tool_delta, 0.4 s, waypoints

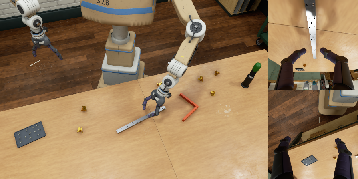R -466 905 880, 0 100 0, 99 0 -15, 126, tips 0 -74 146, 0 74 147. L 80 1068 628, -44 87 -23, 48 0 -88, 40, tips 0 28 146, 0 -28 147. Base. Camera 1131, 1 81 59, 100 -1 0

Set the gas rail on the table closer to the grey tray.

R500500500t500500500i500500500 L497501509500500500481t500489497i500515495 B500500500
